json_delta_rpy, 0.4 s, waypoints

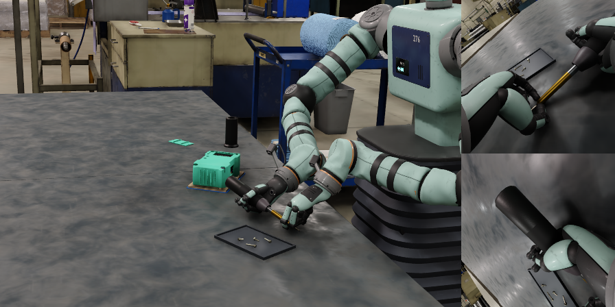R 539 90 44, 85 50 13, 24 -15 -96, 0, tips 14 45 99, 21 42 104, 4 29 100. L 439 165 -2, 17 -22 -96, -86 -51 -3, 2, tips 15 -30 89, 15 -51 91, 6 -37 53. Base. Camera 919 1482 566, -24 -93 -27, -97 24 3

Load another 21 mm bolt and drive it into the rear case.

{"right": {"position": {"x": 4.0, "y": -6.5, "z": 2.9}, "rotation": {"roll": 0.2, "pitch": -0.3, "yaw": -0.3}, "thumb": {"thumb_x": 0.0, "thumb_y": -4.0, "thumb_z": 2.0}, "index": {"index_x": -2.6, "index_y": -4.8, "index_z": -1.8}, "middle": {"middle_x": 1.0, "middle_y": 3.2, "middle_z": 2.0}}, "left": {"position": {"x": -0.4, "y": 0.2, "z": 7.2}, "grip": 0.01, "thumb": {"thumb_x": 0.0, "thumb_y": 0.4, "thumb_z": 0.3}, "index": {"index_x": 0.0, "index_y": 0.2, "index_z": 0.6}, "middle": {"middle_x": 0.0, "middle_y": 1.0, "middle_z": 3.0}}, "base": {"forward": 0.0, "left": 0.1, "turn_left": 0.0}}
